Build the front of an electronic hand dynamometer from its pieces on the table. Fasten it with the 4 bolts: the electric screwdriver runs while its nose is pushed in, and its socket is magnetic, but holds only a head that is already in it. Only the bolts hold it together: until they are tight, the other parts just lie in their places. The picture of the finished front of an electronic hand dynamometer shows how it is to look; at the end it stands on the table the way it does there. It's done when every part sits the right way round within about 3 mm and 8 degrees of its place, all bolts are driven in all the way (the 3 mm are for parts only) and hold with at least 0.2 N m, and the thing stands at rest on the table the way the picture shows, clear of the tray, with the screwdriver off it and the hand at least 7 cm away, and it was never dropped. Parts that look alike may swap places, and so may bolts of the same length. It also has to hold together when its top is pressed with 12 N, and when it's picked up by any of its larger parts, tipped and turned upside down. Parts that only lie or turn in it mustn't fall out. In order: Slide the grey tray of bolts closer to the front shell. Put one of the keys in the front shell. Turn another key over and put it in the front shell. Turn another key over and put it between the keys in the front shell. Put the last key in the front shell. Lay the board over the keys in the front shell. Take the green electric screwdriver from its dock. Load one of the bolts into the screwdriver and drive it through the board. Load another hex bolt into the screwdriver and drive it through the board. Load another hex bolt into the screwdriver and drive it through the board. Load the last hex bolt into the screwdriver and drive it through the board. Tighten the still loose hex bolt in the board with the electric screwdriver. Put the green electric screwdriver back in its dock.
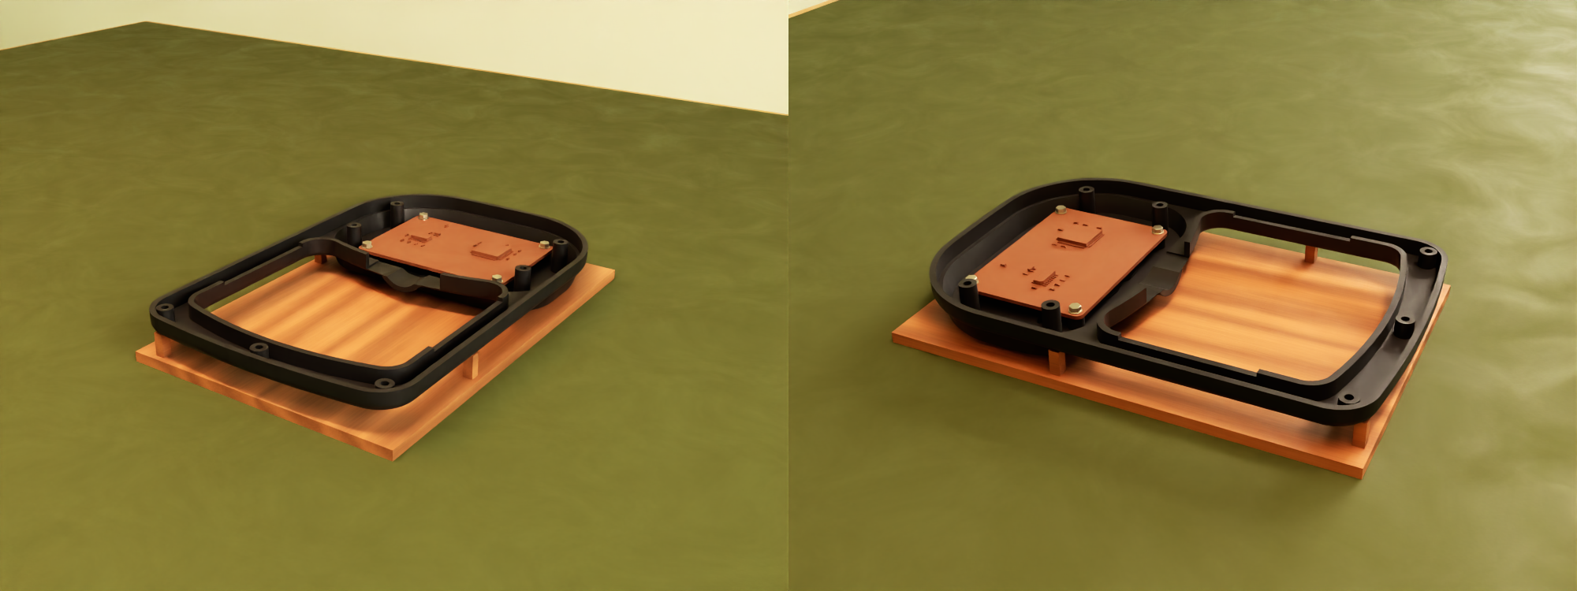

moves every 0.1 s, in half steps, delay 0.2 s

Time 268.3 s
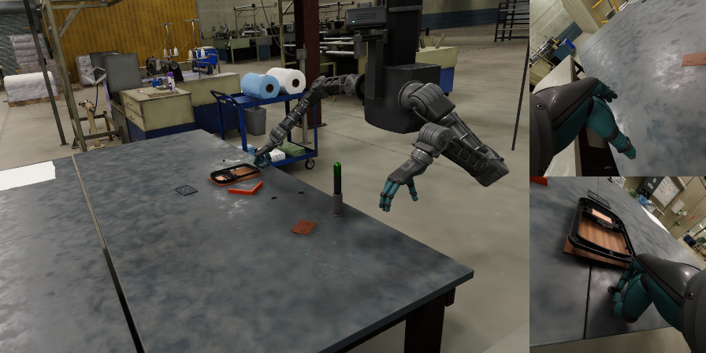C521 R484698785495600500400495492001t518535606i519557608m507544566r490542559e577595813 L598641530500600500595500532096t515512623i521394624m504394625r487393622e688637575

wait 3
R500502500
R500498500
R502490500
R502484500
R500478502
R498476502
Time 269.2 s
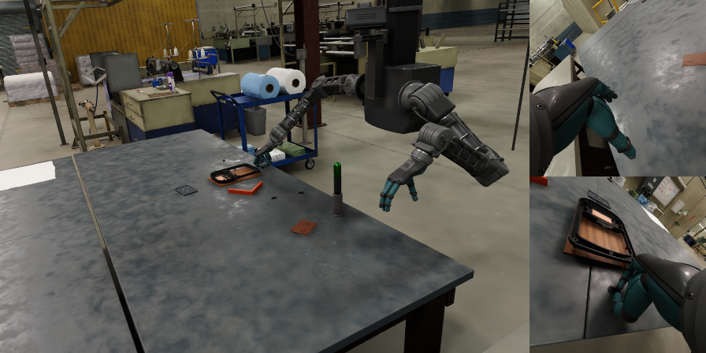C521 R485697785495600500400495493001t518534606i519557608m507544566r490542559e577594813 L598641530500600500595500532096t515512623i521394624m504394625r487393622e688637575

R498482500
hold
R502500500
hold
hold
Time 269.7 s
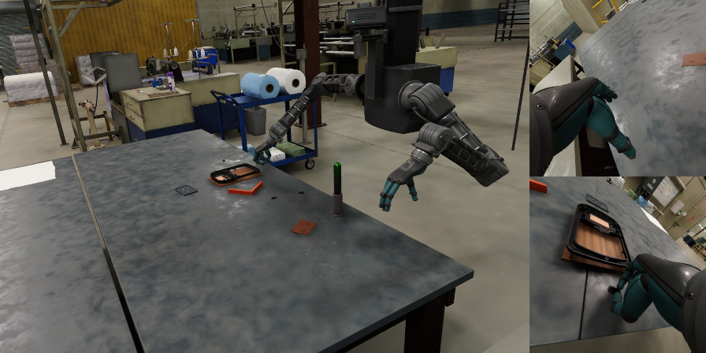C521 R485693785495600500400495492001t518534606i519557608m507544566r490542559e578590814 L598641530500600500595500532096t515512623i521394624m504394625r487393622e688637575

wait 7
Rt501502499
hold
hold
hold
hold
